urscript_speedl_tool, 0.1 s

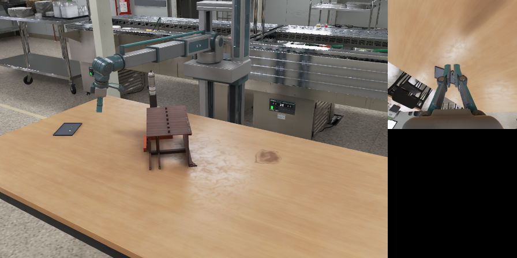R -471 646 1743, -23 95 20, 18 24 -95, 7. Base. Camera 763, -1 40 92, 100 3 0

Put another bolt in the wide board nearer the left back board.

speedl(in_tool([0.100, 0.103, -0.162, 0.36, -0.34, -1.15]), a=5)
rq_move(238)
set_base([0.000, 0.000, 0.00])
